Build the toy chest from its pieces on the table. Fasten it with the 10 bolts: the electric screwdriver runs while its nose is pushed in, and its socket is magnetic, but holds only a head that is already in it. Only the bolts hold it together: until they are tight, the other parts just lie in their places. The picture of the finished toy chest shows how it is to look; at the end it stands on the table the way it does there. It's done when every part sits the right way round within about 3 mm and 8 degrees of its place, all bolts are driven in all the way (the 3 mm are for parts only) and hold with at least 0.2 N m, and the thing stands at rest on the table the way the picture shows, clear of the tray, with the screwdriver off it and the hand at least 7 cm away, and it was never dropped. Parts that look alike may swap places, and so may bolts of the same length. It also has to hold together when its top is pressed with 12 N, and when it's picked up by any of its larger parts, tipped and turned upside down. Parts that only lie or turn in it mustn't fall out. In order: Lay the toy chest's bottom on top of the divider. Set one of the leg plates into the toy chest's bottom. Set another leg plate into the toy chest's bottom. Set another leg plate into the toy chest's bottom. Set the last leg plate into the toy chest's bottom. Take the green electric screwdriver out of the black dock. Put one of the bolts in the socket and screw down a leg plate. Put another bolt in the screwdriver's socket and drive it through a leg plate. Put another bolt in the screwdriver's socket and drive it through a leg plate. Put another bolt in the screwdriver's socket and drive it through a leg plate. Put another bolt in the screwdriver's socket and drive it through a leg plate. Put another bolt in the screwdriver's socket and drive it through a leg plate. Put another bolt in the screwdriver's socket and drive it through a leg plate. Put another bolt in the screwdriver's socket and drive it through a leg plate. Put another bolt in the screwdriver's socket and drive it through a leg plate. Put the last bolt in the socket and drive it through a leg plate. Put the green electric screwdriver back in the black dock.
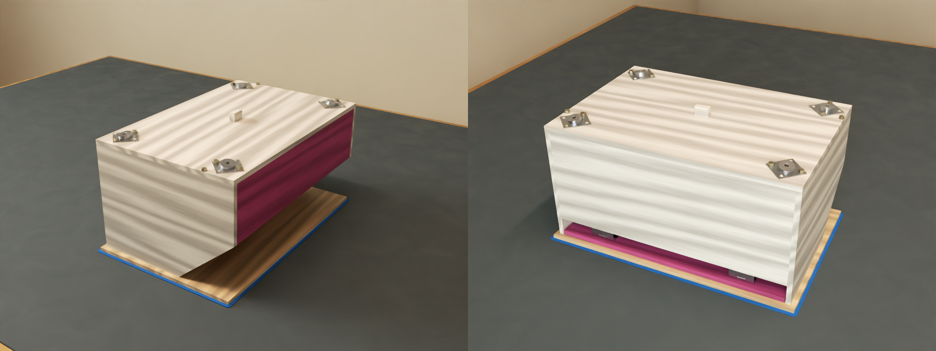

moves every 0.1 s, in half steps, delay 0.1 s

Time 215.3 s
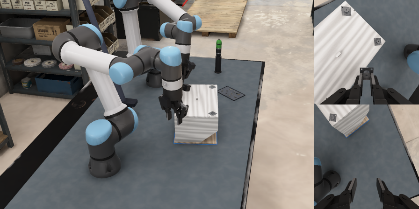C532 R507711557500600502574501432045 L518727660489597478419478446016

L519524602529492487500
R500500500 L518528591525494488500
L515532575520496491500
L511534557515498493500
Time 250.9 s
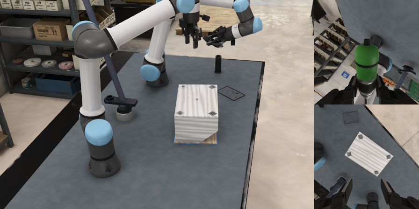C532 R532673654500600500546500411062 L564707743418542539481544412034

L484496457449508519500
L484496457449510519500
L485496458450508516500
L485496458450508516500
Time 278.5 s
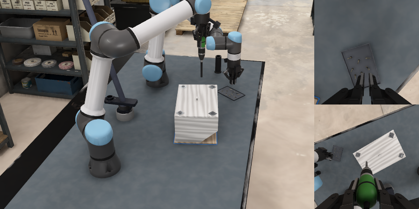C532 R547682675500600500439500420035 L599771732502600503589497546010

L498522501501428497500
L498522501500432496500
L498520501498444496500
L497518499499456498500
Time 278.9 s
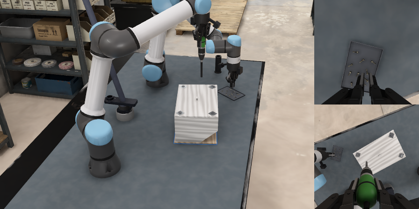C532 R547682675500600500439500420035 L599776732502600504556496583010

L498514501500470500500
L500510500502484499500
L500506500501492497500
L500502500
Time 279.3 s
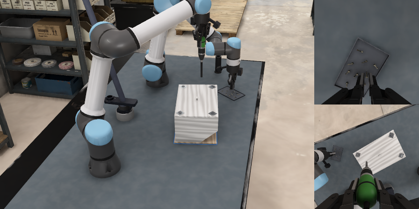C532 R547682675500600500439500420035 L599779732502600505542495590010

hold
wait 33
L500502500
L498506501
L498512501
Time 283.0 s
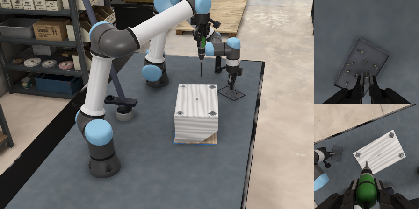C532 R547682675500600500439500420035 L599779733503600504542495590010

L498518501
L498520501
L498514501
L500506500498500501500
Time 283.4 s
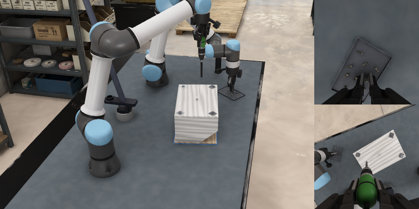C532 R547682675500600500439500420035 L598782733503600504542495590010

L500502500
hold
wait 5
L500502500
L500504500
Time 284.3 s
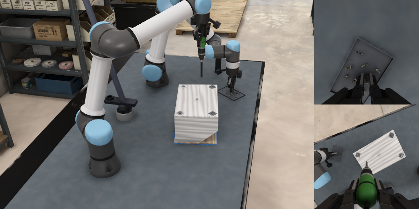C532 R547682675500600500439500420035 L598783733502600504542496590010

L498506501
L500506500
L500506500
L500500500
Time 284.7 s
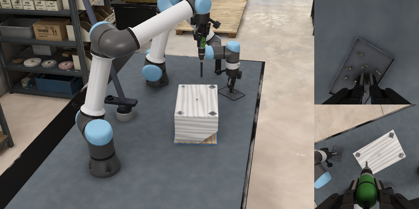C532 R547682675500600500439500420035 L598784733502600504542496590010

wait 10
L500498500
hold
hold
hold
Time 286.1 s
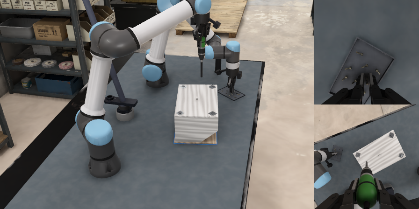C532 R547682675500600500439500420035 L598784733502600504542496590010

L502500499500500500503
L502500499500500500503
L500500500500500500495
hold
hold
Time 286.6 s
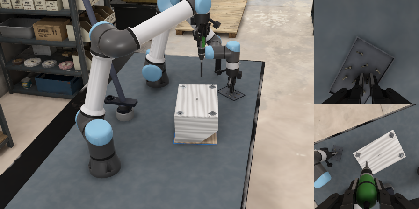C532 R547682675500600500439500420035 L598784733502600504542496590002

hold
hold
L500502500
hold
L500504500
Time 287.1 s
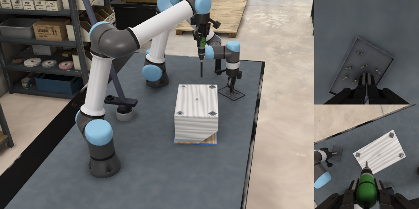C532 R547682675500600500439500420035 L598784733502600504542496590002

hold
hold
hold
hold
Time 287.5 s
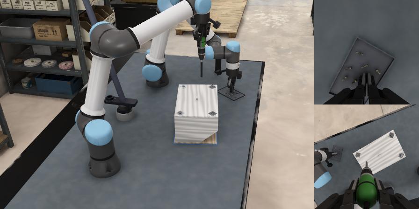C532 R547682675500600500439500420035 L598784733502600504542496590003

hold
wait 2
L500502500502500499503
hold
hold
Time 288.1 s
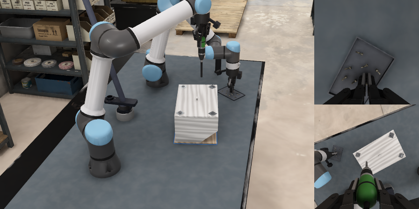C532 R547682675500600500439500420035 L598784733503600504542495590007

L500502500
hold
hold
hold
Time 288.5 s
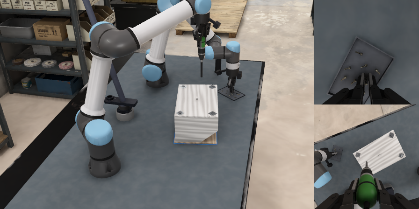C532 R547682675500600500439500420035 L598784733503600504542495590008

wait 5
L499502498500500500492
hold
hold
hold
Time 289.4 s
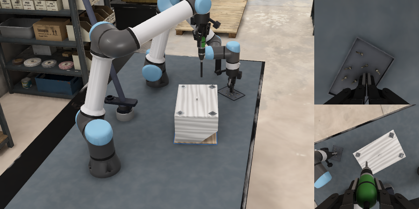C532 R547682675500600500439500420035 L598784733503600504542495590002

hold
hold
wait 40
R500496500500498500500 L500498500498502501500
R500492500500492500500 L497488499497506503500
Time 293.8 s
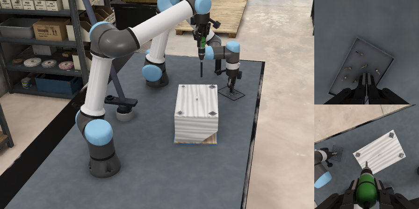C532 R547682675500600500439500420035 L598784733503600504542495590002

R500488500500484500500 L495472494492510506500
R500486500500470500500 L490456487485520509500
R498488501500458500500 L482444480475532514500
R498492501500448500500 L473434471465544519500
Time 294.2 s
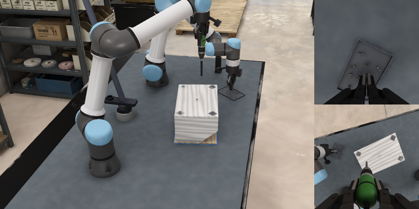C532 R547680675500600500454500411035 L596777731497600496553505585002

R500500500500446500500 L465430463456552520500
R500508500500454500500 L461436459451554518500
R498510501500464500500 L459442455448556516500
R498508501500476500500 L456448452444554513500
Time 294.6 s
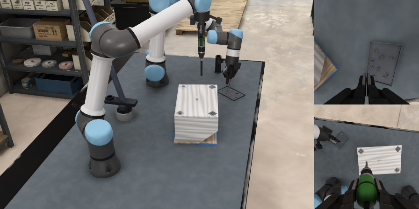C532 R546681675500600500489500401035 L589764723479593470578534553002

R499506498500488500500 L452452449442550509500
L451452446438546504500
R500498500 L448452445435544502500
L449454447433540498500
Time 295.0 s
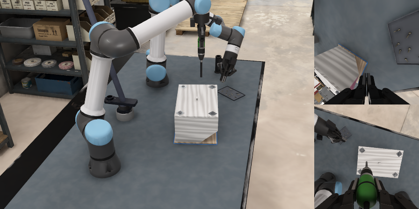C532 R546682675500600500497500400035 L578753712460574446587549503001

L449456447429536495500
L448458445428532492500
R500498500500498500500 L448462445430528491500
L449466442430522491500
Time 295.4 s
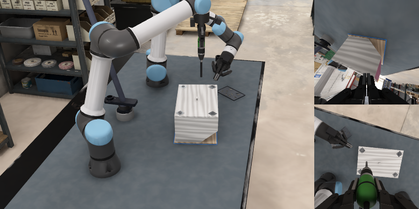C532 R546682675500600500497500400035 L567744700447545428584534458001

R500498500500500500500 L451472441436516490500
L451478441446512492500
L456484448462508494500
L462488456476504496500
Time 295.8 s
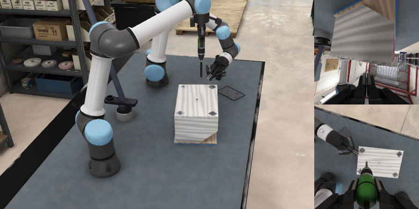C532 R546682675500600500498500400035 L556738687440516422580505440001

L471494465488500499500
L480498476
L488500488498500501500
hold
